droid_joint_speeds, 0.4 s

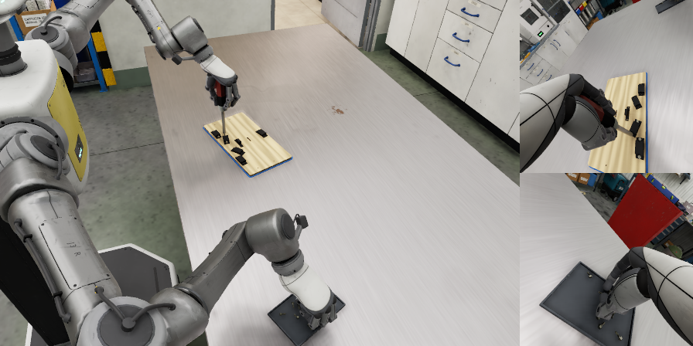R joints 39 82 -62 120 39 -86 121, 559 -494 14, 3 2 -100, 45 -89 -1, 0, tips 18 39 122, 19 63 124, 7 47 80, -11 43 71. L joints 88 80 -97 139 57 -42 53, 530 186 139, -2 2 -100, -77 64 3, 19, tips 15 -30 133, 27 -64 135, 7 -66 134, -11 -46 60. Torso joints 607. Base. Camera 327 -848 794, 22 70 -67, 95 -30 0

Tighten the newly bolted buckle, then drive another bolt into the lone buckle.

[-0.01, -0.04, -0.01, -0.04, -0.03, 0.01, 0.00, 1.00, 0.000, 0.000, 0.000, 0.000, 0.000, 0.000, 0.000, 0.000, 0.000, 0.000, 0.000, 0.000, -0.02, -0.03, 0.00, -0.02, -0.03, -0.01, 0.03, 0.96, 0.000, 0.000, 0.000, 0.000, 0.000, 0.000, 0.000, 0.000, 0.000, 0.000, 0.000, 0.000, 0.000, 0.000, 0.000, 0.000]
